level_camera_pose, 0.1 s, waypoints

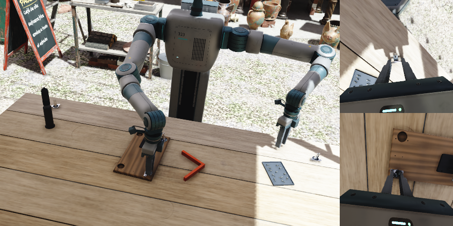R -14 948 1009, -4 100 1, 25 0 97, 20. L 627 952 1257, 0 100 0, 75 0 66, 36. Base. Camera 982, 4 54 84, 100 -8 0
R496737502496600501525500597020 L657738564500600500575500566036 B500500500

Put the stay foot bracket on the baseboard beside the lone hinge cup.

R496728505497600501525499597020 L652728564501600500576500565026 B499500500
